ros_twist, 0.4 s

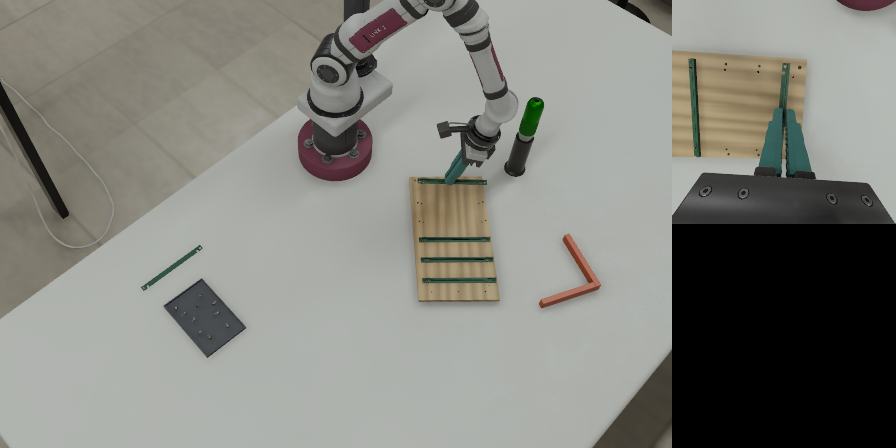R 257 97 56, -21 -17 -96, -69 73 2, 4. Camera 769 -769 1345, -39 39 -83, 71 71 0

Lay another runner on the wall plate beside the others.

twist: {linear: {x: 0.110, y: -0.121, z: -0.032}, angular: {x: -0.01, y: 0.00, z: 0.07}}
gripper: {position: 0.004}
